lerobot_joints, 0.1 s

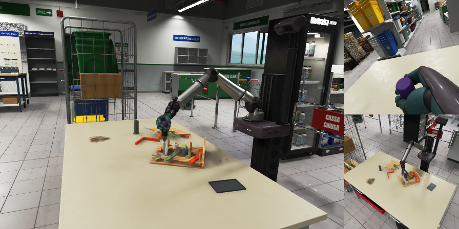R joints 30 57 28 75 67 40 -50, 717 58 196, 2 87 -50, 100 0 3, 0, tips 16 41 122, 23 56 123, 6 55 123, -10 43 56, -22 41 51. Torso joints 642. Base. Camera 1198 1263 573, -38 -90 -22, -92 38 3
{"j1.pos": 30.3, "j2.pos": 57.4, "j3.pos": 28.4, "j4.pos": 75.3, "j5.pos": 67.3, "j6.pos": 40.4, "j7.pos": -49.8, "grip.pos": 0, "thumb_x.pos": 15.8, "thumb_y.pos": 41.5, "thumb_z.pos": 122.1, "index_x.pos": 23.2, "index_y.pos": 55.6, "index_z.pos": 123.4, "middle_x.pos": 6.5, "middle_y.pos": 54.8, "middle_z.pos": 123.5, "ring_x.pos": -9.8, "ring_y.pos": 43.2, "ring_z.pos": 56.0, "little_x.pos": -21.7, "little_y.pos": 41.4, "little_z.pos": 51.1, "t1.pos": 642.3, "forward.pos": 0.0, "left.pos": 0.0, "turn_left.pos": 0.0}

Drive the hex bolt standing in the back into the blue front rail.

{"j1.pos": 30.3, "j2.pos": 57.9, "j3.pos": 28.4, "j4.pos": 75.2, "j5.pos": 67.4, "j6.pos": 40.5, "j7.pos": -49.9, "grip.pos": 0, "thumb_x.pos": 14.2, "thumb_y.pos": 58.0, "thumb_z.pos": 115.8, "index_x.pos": 21.4, "index_y.pos": 48.1, "index_z.pos": 120.5, "middle_x.pos": 5.7, "middle_y.pos": 47.3, "middle_z.pos": 119.6, "ring_x.pos": -9.8, "ring_y.pos": 42.6, "ring_z.pos": 56.2, "little_x.pos": -21.1, "little_y.pos": 40.7, "little_z.pos": 51.3, "t1.pos": 642.0, "forward.pos": 0.0, "left.pos": 0.0, "turn_left.pos": 0.0}
